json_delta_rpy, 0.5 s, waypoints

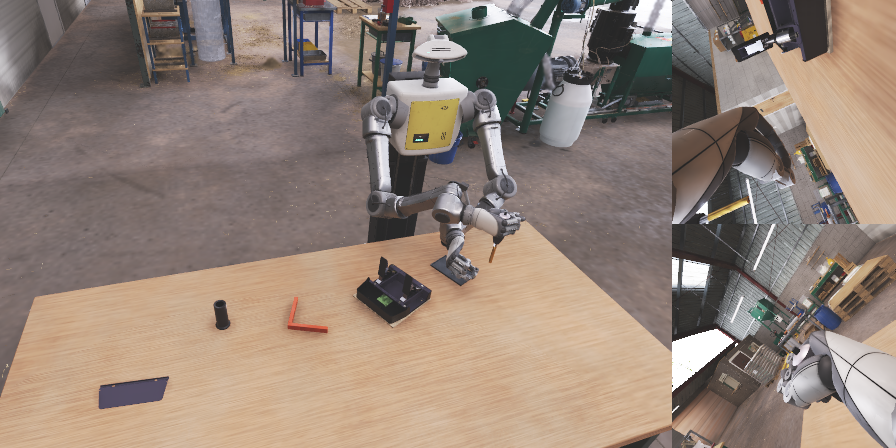R 784 -5 1141, 8 100 1, 100 -8 2, 0, tips 22 62 116, 21 39 76, 6 37 75, -10 34 69. L 759 -100 896, 88 41 -24, -43 90 -3, 0, tips 19 -44 122, 20 -56 122, 7 -49 68, -11 -46 61. Base. Camera 1684 -879 1892, -78 24 -58, 27 96 4

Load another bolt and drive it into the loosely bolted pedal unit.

{"right": {"position": {"x": -7.9, "y": -5.9, "z": -8.5}, "rotation": {"roll": -0.3, "pitch": -0.2, "yaw": 3.0}, "thumb": {"thumb_x": 1.2, "thumb_y": 7.1, "thumb_z": -4.2}, "index": {"index_x": 0.0, "index_y": 8.0, "index_z": -15.0}, "middle": {"middle_x": 0.5, "middle_y": 9.0, "middle_z": -12.1}, "ring": {"ring_x": -0.7, "ring_y": 10.1, "ring_z": -9.9}}, "left": {"position": {"x": 0.4, "y": -0.8, "z": -0.2}, "rotation": {"roll": 0.0, "pitch": -0.2, "yaw": -1.7}, "grip": 0.01, "thumb": {"thumb_x": -1.0, "thumb_y": -4.0, "thumb_z": -2.0}, "index": {"index_x": 0.6, "index_y": 3.8, "index_z": -1.9}, "middle": {"middle_x": -0.1, "middle_y": 0.6, "middle_z": -0.6}, "ring": {"ring_x": 0.1, "ring_y": 0.8, "ring_z": -0.3}}, "base": {"forward": 0.0, "left": 0.1, "turn_left": 0.0}}
